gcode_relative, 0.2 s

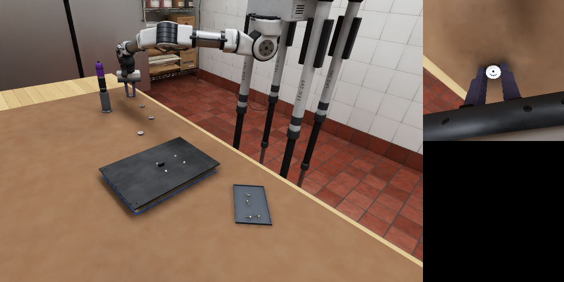R 547 -559 14, 0 0 -100, 91 -41 0, 22. Base. Camera 1101 641 529, -59 -61 -52, -74 67 6

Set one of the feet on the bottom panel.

G91 G1 X1.0 Y-0.4 Z6.1 A0.0 B0.0 C0.0 S14.8
